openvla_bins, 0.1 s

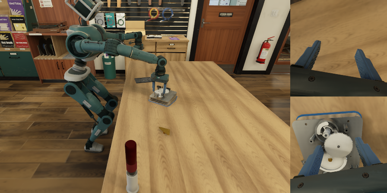R 95 -41 1139, -1 86 51, -93 -19 30, 64. L -65 -389 1638, -1 87 50, 49 -43 76, 69. Base. Camera 605, 1 -87 -50

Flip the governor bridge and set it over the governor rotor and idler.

128 126 127 128 128 128 149 128 128 128 128 128 128 160 128 128 128
